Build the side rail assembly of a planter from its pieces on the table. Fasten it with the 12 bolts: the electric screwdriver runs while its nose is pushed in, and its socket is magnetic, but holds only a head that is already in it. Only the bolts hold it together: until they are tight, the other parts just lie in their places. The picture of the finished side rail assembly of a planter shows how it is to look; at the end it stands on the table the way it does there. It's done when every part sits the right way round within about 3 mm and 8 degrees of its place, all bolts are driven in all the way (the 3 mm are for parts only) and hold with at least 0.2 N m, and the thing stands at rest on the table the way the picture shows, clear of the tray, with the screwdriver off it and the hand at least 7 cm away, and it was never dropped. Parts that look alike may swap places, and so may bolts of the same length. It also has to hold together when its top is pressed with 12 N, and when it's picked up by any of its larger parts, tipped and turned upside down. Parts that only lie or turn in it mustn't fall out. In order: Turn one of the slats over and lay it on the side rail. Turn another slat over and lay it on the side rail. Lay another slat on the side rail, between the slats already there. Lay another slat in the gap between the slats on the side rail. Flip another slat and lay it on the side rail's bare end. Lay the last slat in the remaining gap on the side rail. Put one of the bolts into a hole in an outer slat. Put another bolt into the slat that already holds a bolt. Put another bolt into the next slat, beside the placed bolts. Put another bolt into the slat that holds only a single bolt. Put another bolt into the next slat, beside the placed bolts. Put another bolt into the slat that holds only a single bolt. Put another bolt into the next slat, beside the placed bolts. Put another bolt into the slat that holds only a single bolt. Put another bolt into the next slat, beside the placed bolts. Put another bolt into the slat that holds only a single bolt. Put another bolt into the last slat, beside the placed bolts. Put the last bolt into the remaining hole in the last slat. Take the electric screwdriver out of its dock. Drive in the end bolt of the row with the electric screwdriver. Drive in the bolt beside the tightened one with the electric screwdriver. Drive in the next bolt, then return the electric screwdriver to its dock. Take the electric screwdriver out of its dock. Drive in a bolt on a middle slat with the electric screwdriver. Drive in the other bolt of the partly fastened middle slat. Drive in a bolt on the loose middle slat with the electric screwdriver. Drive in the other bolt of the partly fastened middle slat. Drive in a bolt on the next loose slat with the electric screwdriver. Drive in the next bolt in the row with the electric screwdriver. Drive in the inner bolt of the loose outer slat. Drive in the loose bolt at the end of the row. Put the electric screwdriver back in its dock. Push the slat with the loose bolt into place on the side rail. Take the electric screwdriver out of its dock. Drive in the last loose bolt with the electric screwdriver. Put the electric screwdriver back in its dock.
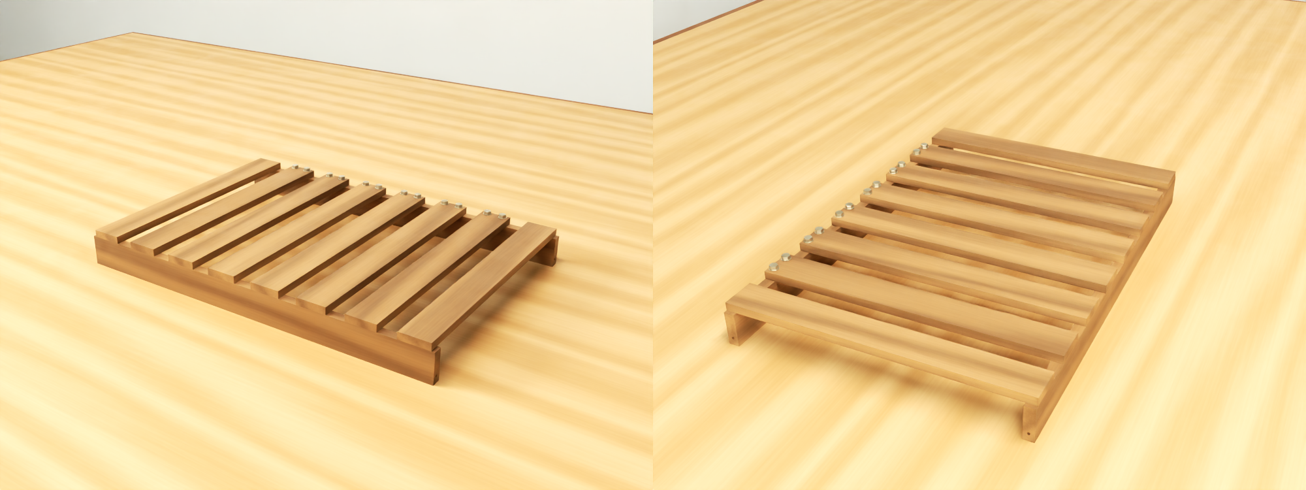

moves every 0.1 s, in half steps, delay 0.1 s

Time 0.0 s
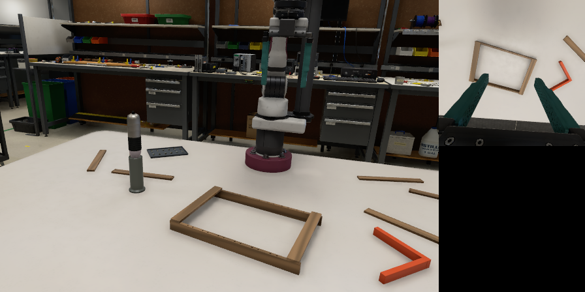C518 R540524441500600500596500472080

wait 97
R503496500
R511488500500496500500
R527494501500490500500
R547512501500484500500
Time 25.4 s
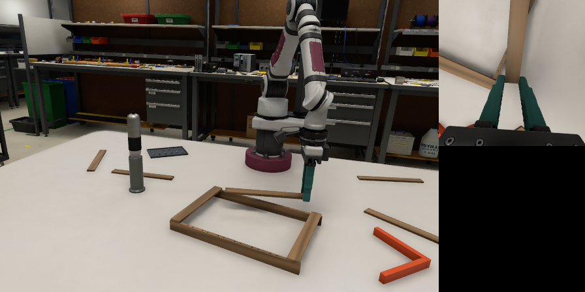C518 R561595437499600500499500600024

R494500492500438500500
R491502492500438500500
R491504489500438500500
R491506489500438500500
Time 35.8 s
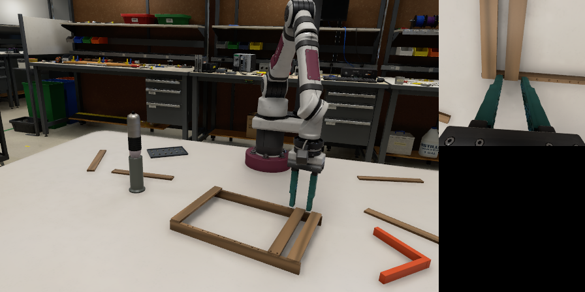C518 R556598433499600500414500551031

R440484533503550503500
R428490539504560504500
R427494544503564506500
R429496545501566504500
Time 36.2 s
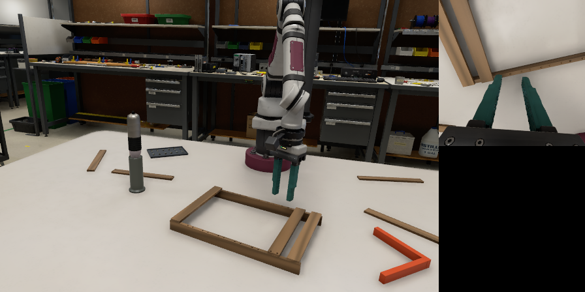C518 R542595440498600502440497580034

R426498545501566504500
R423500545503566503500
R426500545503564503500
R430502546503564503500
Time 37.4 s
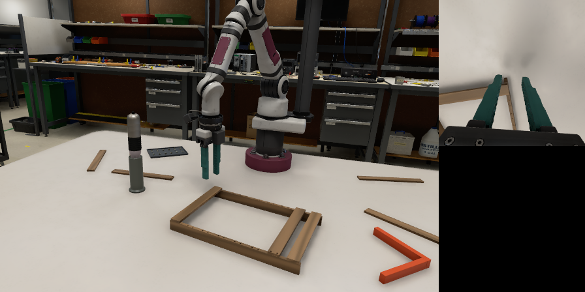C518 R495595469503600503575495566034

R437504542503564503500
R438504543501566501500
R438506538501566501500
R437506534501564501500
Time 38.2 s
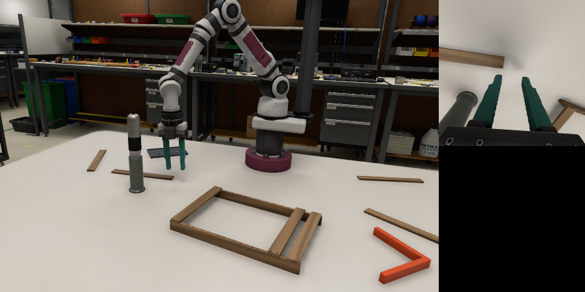C518 R467597485507600500596494473034

R434506528503564503500
R434506525503566503500
R431508522503566503500
R428510519503564503500
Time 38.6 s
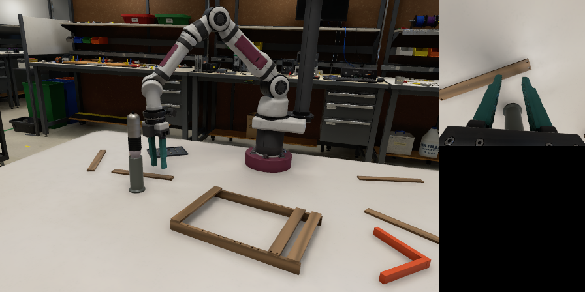C518 R453598491506600498572495431034

R425510520503566503500
R422510517503566503500
R420512520501564504500
R420514520503564506500
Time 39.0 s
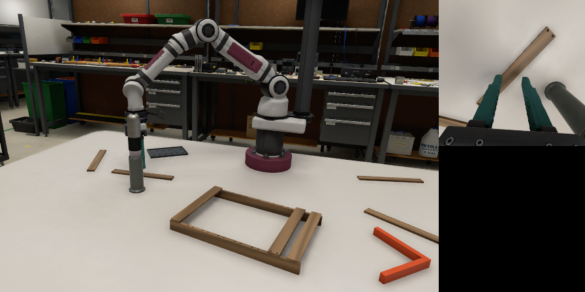C518 R436600495505600498530497405034

R425514517504558504500
R434514514503550506500
R446516509501538504500
R459516508501526504500
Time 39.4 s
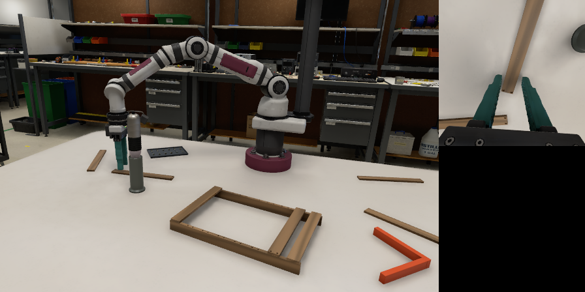C518 R420604499502600499487500401034

R475516506501516504500
R486516503500508503500
hold
hold
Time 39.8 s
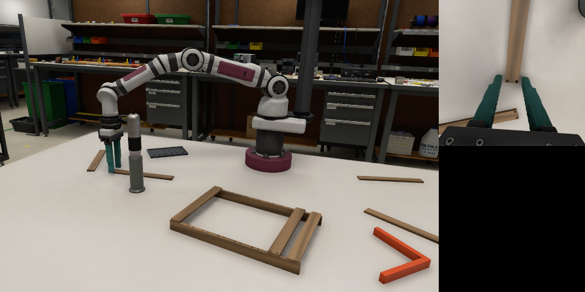C518 R417607500501600500479500402034

hold
hold
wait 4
R500502500
R500506500
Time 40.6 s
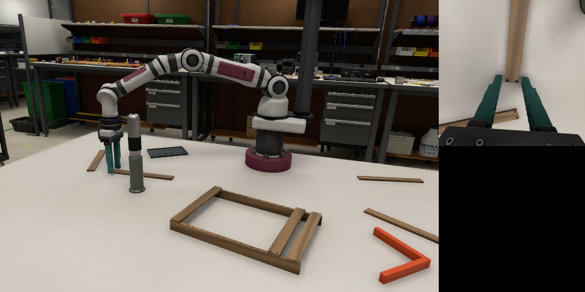C518 R417607500500600500479500402034

R500510500
hold
hold
R500502500500500500497
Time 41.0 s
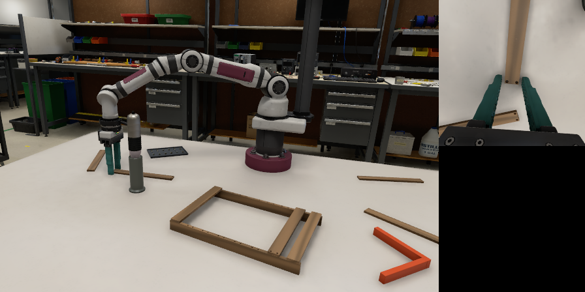C518 R417608500500600500479500402034

hold
R500502500500500500497
hold
R500502500500500500497
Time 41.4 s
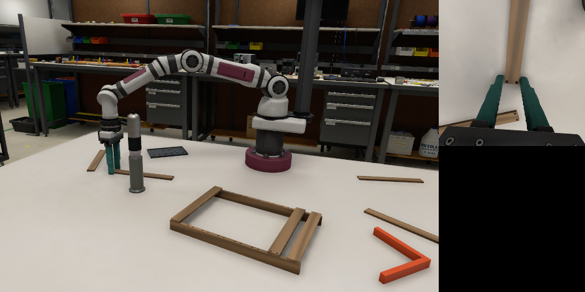C518 R417608500500600500479500402029

hold
R500502500500500500497
hold
R500502500500500500497
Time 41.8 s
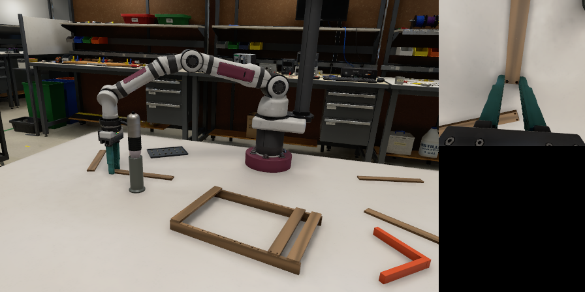C518 R417608500500600500479500402024

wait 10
R500490500
R501472501
R503448500
R504426499501502501500
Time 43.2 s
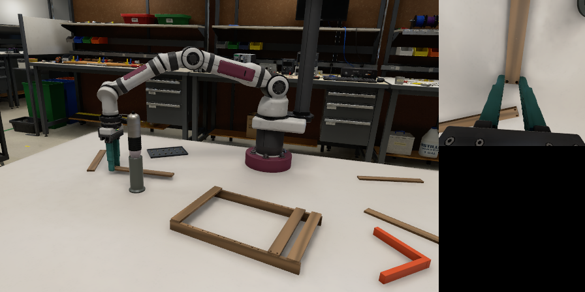C518 R417599500500600500479500402024

R506410500507504504500
R509402503511504508500
R513396504517508517500
R520394505526512525500
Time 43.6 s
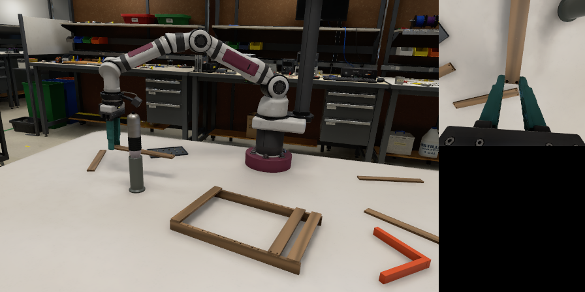C518 R419581501492599508475505403024

R526406508534516533500
R533422507542518540500
R534436505542518546500
R531446505540516547500
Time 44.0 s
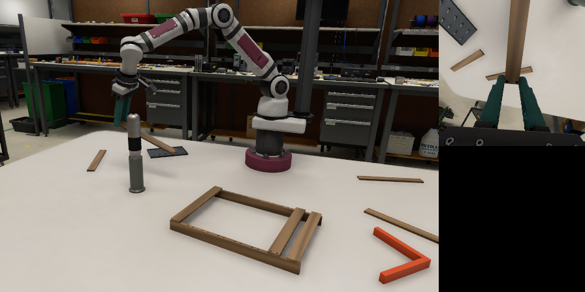C518 R425563502465586537459521411024

R531458505539516549500
R531466505538516550500
R530472504535512553500
R528478505536510555500
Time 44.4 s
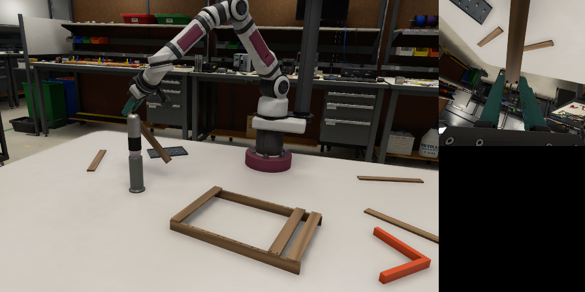C518 R432555503443555561441524423024

R528484505535508556500
R531488502533506557500
R533492504533504557500
R531496505532502556500
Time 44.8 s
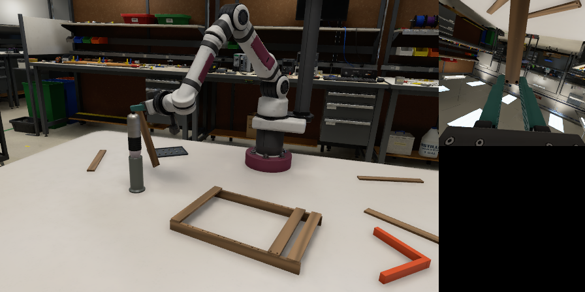C518 R440552505431505572428513431024

R528502505532500553500
R526512505529498548500
R521524504520498536500
R516532501513498524500
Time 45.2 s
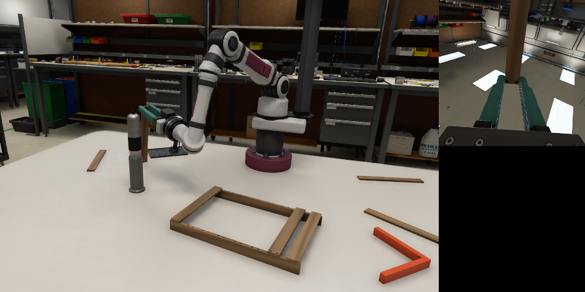C518 R444554505434473570427503432024

R515528493507498513500
R521520481500500503500
R531518468487500487500
R540524458473500474500
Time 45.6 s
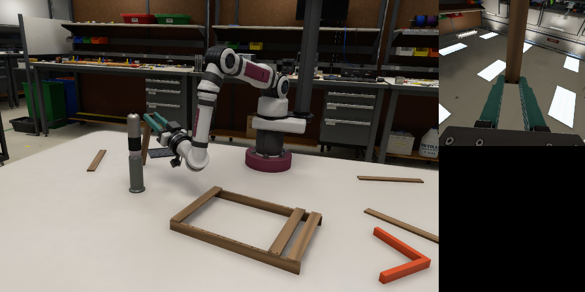C518 R449559501434472569428501431024

R545530454464502465500
R545534451458502462500
R543536453457500461500
R540536456457500461500
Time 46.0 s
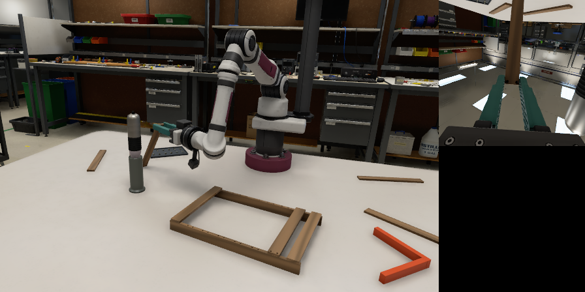C518 R459566491431510572428501431024

R538538458457502461500
R535542461458502460500
R532546464457500458500
R529548467456500460500
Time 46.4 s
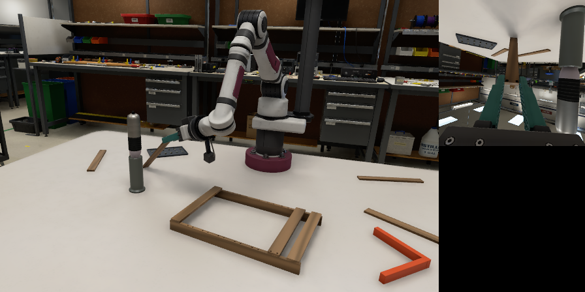C518 R467575483441550563427501431024

R526548470456500460500
R524548473456500460500
R521550476456500460500
R519554480457500458500
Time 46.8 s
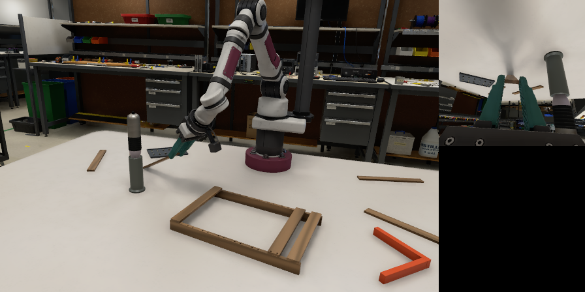C518 R472586477461582542427500431024

R517556483457500458500
R515554484457500461500
R510548487460500464500
R504542490466500469500
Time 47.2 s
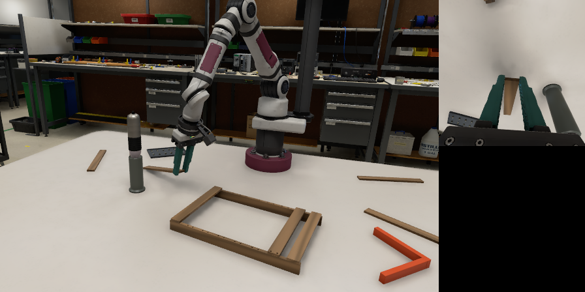C518 R475599474490599512428501431024

R501538493471500478500
R500534497481500485500
R500528500489500492500
R501520499
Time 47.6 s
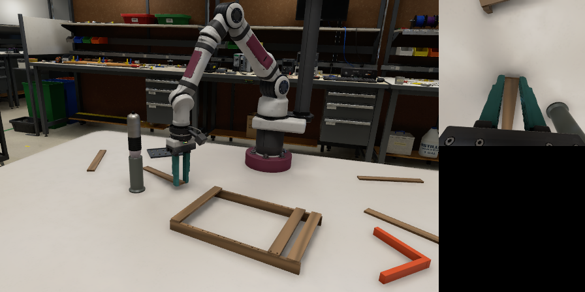C518 R476606473500600500428500431024

R500512500
R500504500
hold
hold
hold
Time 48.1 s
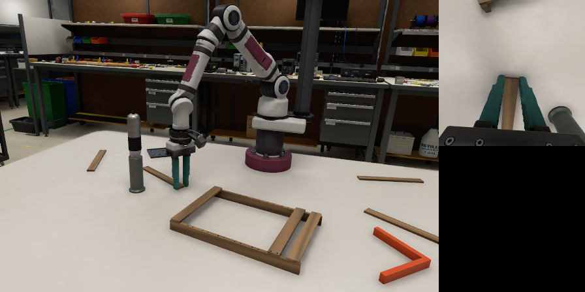C518 R476607473500600499428499431024

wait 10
R503496500501500499500
R507486501503496497500
R520476503504488499500
R547474501508474494500
R571474499513460490500
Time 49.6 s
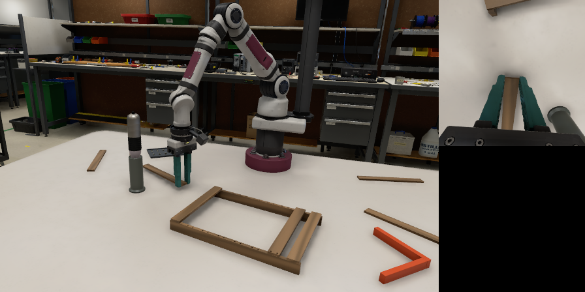C518 R481603473502600503435504424024

R585474499513450490500
R586476494511442491500
R582482487510438493500
R575486480507438493500
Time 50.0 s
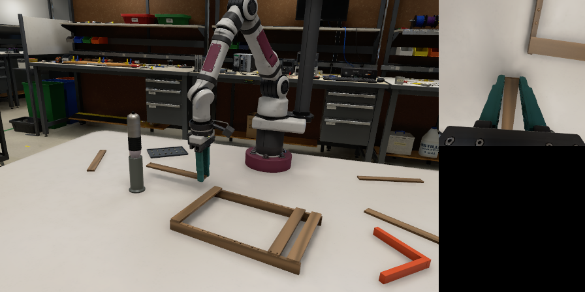C518 R497598472504599512467513406024

R565486476503438494500
R559488474500438497500
R553490465497438497500
R547492460496438496500
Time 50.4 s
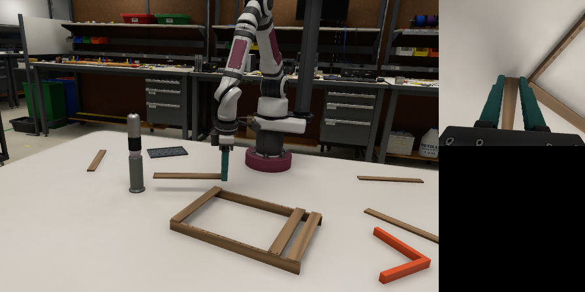C518 R513595465498599515520515403024

R545494457494438494500
R545498454491438494500
R545504451490438493500
R542506451491442492500
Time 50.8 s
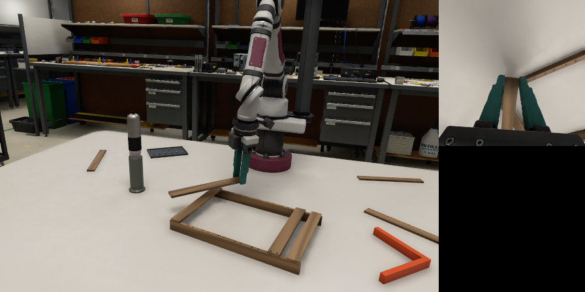C518 R521594457495599509557510419024

R535508453491448492500
R529510459491456492500
R524518467493464493500
R518524476494476494500
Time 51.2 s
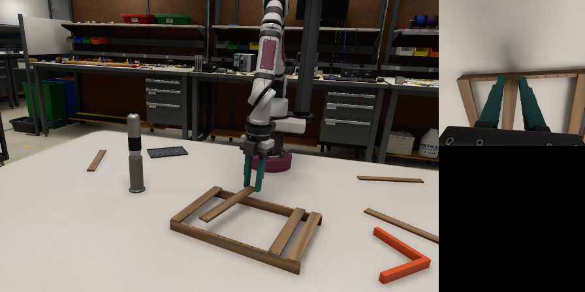C518 R529597447499600502585502448024

R510522487496488496500
R501516496
R499508499
hold
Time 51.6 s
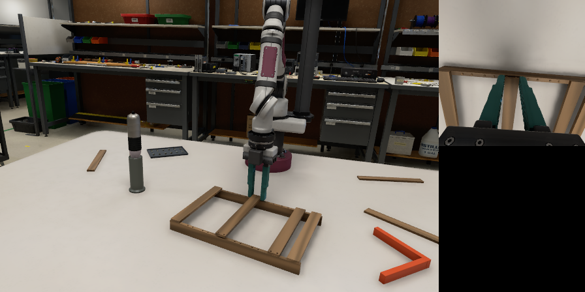C518 R530601445501600501588500452024

hold
R500500500
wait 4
R500500500500498500500
R500500503
R500500503500498500500
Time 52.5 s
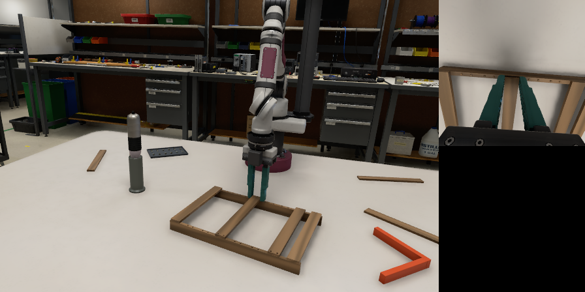C518 R530601445501600500588500453024

hold
R500502500
hold
hold
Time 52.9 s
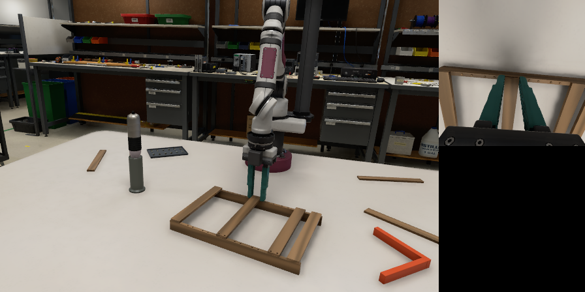C518 R530601445501600500588500453024

hold
hold
hold
hold
hold
hold
hold
R500502500500502500500
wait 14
R499500501500500500507
hold
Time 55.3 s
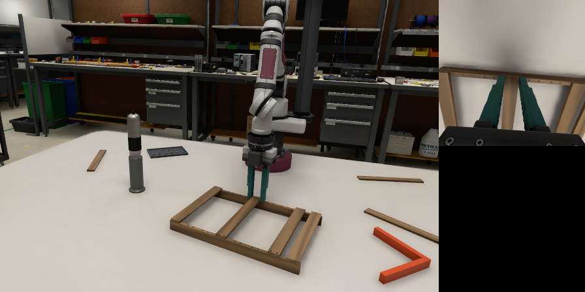C518 R530601445501600500588500453024

R500500500
hold
R500496500
R500484500
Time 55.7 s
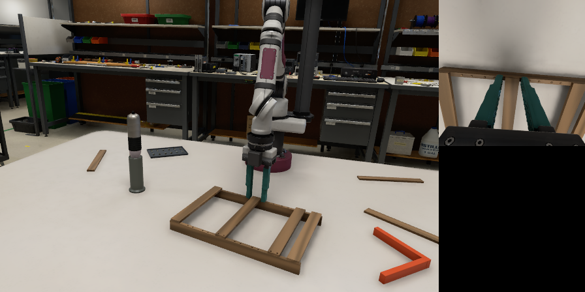C518 R530601445501600500588500453031

R507472498500498500500
R527468495500490500500
R549472492500482500503
R573480488500472500500
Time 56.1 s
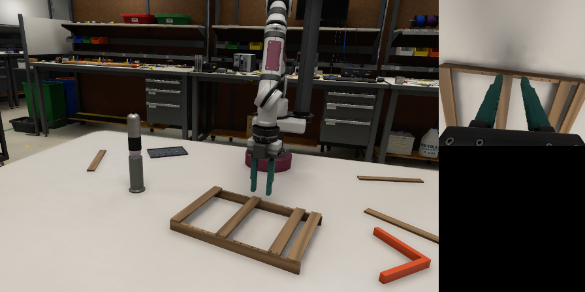C518 R536595445500600500591500459032

R590488482500466500500
R597494477501466499500
R599500473500464497500
R599504473500464497500
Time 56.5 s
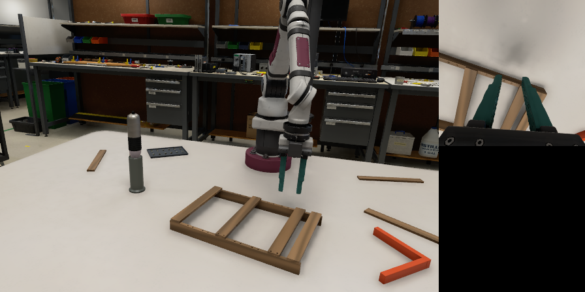C518 R559593439499600501599501488034

R600506474500464497500
R603504477500462497500
R603502480500462497500
R602504479499464496500
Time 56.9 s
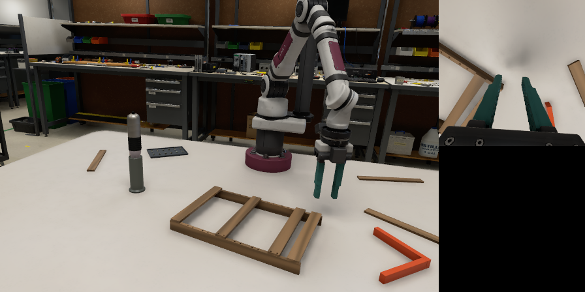C518 R581594434499600501599501515034

R602508479499464496500
R602510479500464497500
R602512479500464497500
R600516480499464496500
